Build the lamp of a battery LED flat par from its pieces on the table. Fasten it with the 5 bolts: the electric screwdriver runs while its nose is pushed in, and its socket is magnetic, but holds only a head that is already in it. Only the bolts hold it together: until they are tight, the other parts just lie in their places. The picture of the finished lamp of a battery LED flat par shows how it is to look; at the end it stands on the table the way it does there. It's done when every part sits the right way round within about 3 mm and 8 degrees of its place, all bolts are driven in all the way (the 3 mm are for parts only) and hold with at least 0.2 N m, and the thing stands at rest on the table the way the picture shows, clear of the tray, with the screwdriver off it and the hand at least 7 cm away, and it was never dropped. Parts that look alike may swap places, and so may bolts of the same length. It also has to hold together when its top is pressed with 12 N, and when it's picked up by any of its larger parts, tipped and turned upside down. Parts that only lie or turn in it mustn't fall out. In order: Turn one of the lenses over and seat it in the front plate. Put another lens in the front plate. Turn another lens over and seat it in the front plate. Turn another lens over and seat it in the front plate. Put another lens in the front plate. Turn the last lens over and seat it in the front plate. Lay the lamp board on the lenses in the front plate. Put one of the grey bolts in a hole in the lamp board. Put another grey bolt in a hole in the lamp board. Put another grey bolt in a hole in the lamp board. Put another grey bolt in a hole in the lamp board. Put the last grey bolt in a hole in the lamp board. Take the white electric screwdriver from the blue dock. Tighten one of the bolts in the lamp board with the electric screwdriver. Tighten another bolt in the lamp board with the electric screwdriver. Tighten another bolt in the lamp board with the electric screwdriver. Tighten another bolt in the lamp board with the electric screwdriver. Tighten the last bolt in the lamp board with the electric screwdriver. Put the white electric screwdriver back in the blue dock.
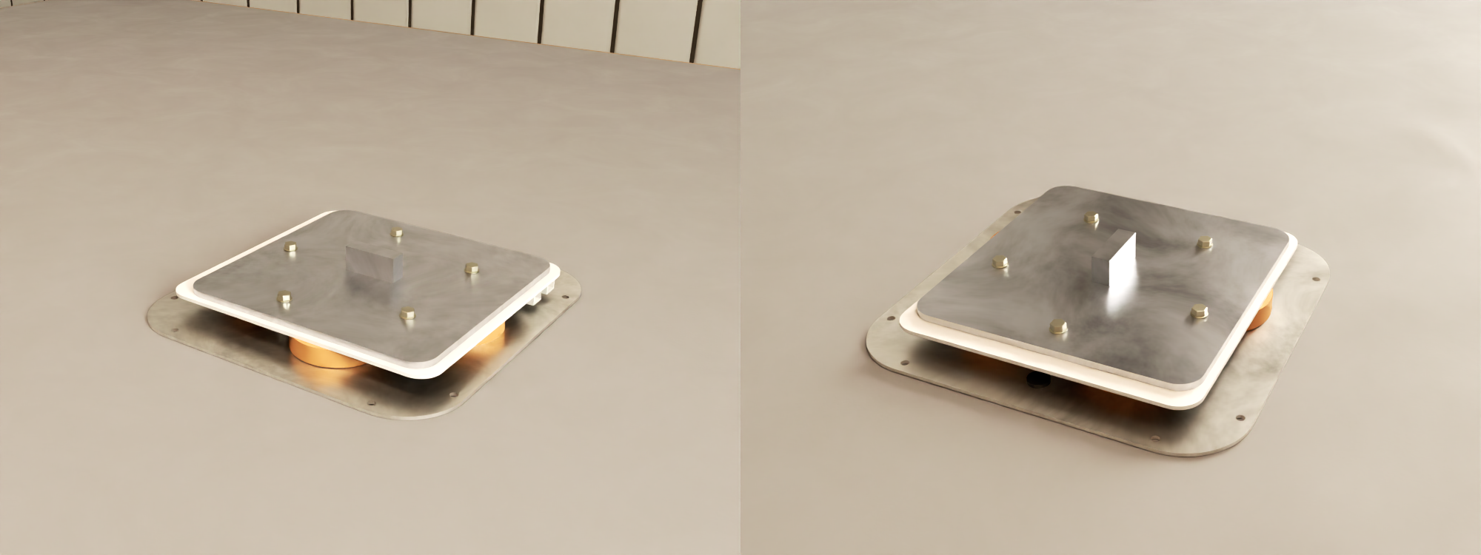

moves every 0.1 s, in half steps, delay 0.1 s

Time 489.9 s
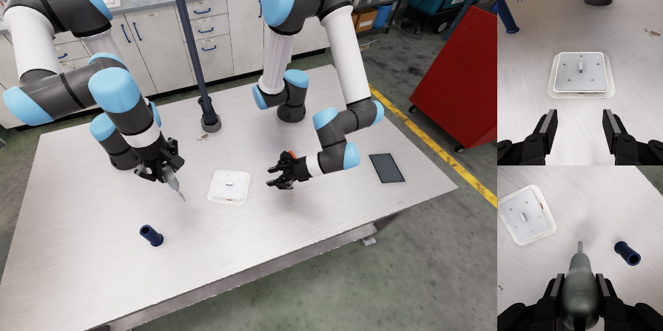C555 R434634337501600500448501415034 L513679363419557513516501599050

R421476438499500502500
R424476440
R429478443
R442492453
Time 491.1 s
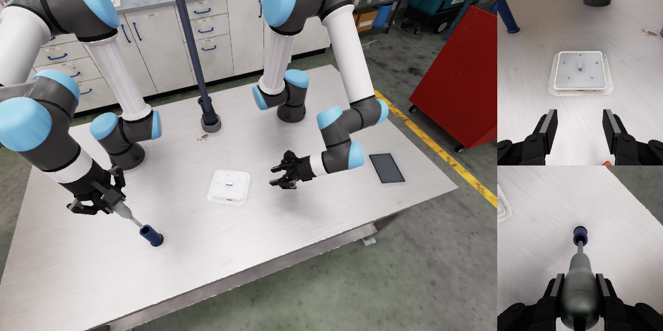C555 R406632315500600500448500415034 L515678362419557513517501599050

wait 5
R500502500
R500516500
R500532500
R500548500
R500560500
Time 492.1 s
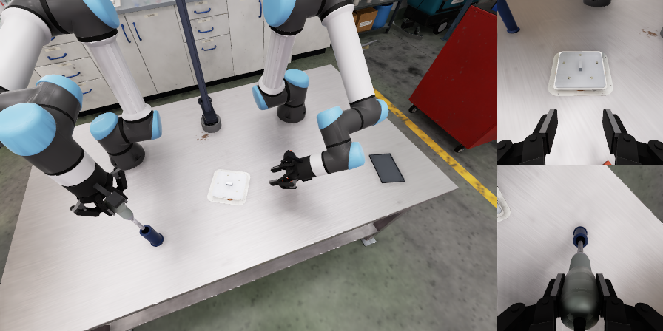C555 R406636315500600500448500415034 L515678362419557513517501599050

R500568500
R499572502
R499570502
R500560500
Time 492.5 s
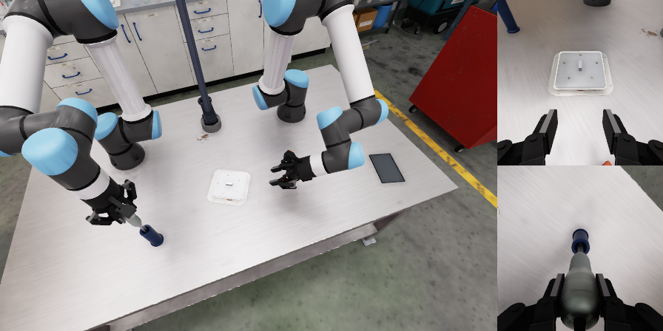C555 R406651315500600500448500415034 L515678362419557513517501599050

R500544500
R499530502
R500520500
R500514500
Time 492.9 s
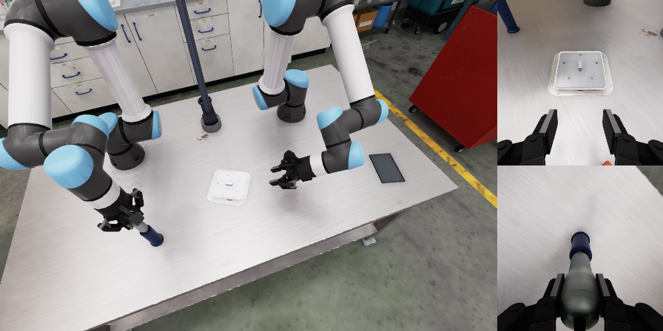C555 R406661315500600500448500415034 L515678362419557513517501599050

R500506500
R500504500500500500518
hold
hold
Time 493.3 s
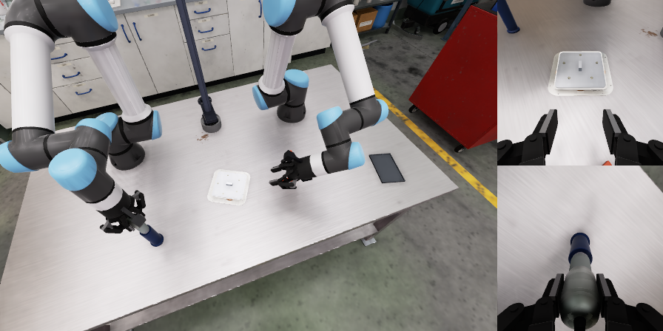C555 R406664315500600499448500415048 L515678362419557513517501599050

hold
hold
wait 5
R500500500500500500508
R500490500
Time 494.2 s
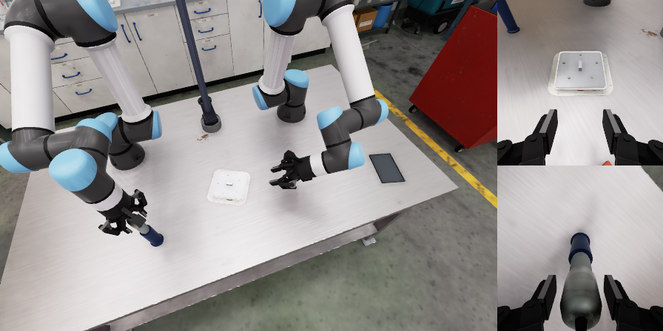C555 R406664315500600500448500415052 L515678362419557513517501599050

R500476500
R499456502
R499438502
R500430500
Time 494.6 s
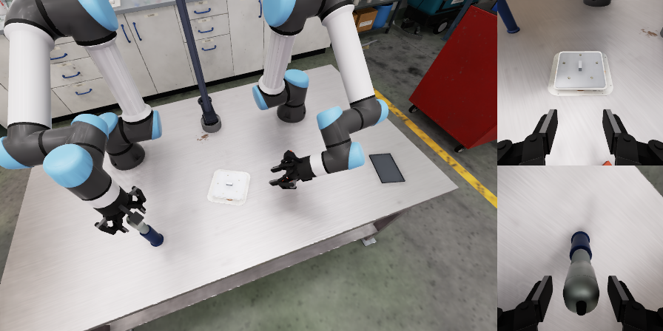C555 R406658315500600499448499415060 L515678362419557513517501599050

R500430500
R500444500
R500460500
R500478500
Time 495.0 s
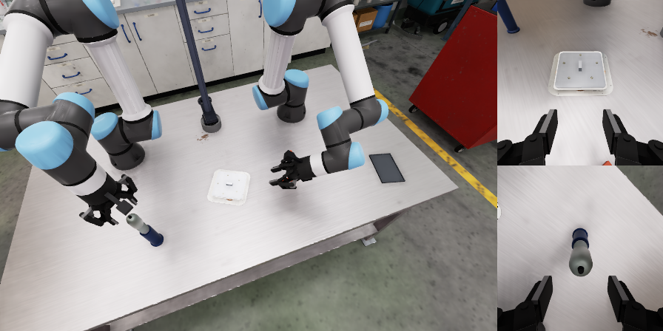C555 R406644315500600499448499415060 L515678362419557513517501599050

hold
hold
hold
hold
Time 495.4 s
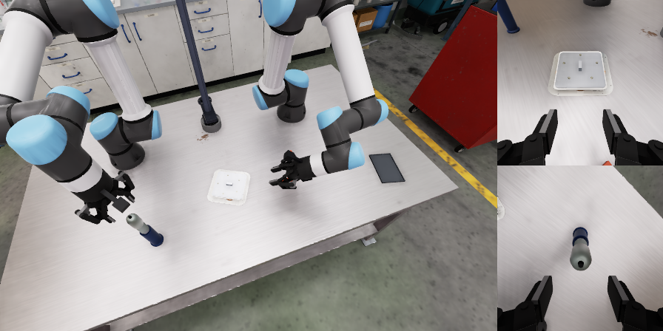C555 R406641315500600499448500415060 L515678362419557513517501599050

hold
hold
hold
hold
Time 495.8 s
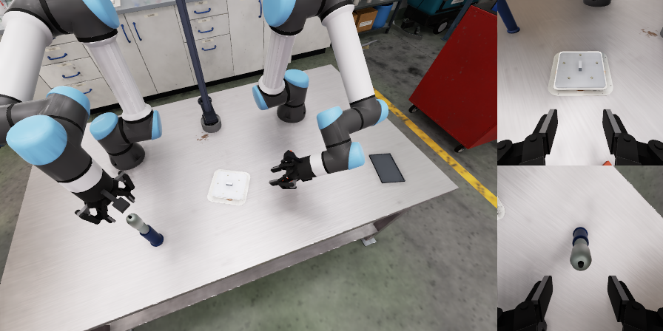C555 R406641315500600500448500415060 L515678362419557513517501599050

hold
hold
hold
hold
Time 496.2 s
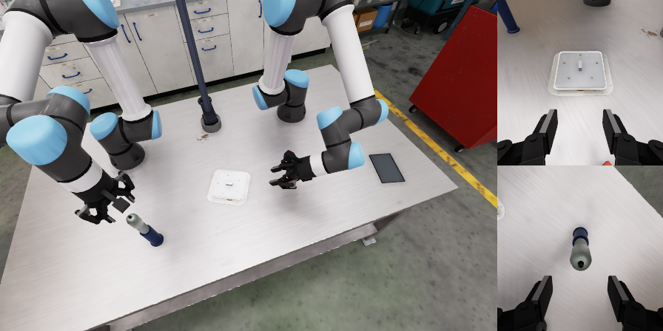C555 R406641315500600500448500415060 L515678362419557513517501599050

done
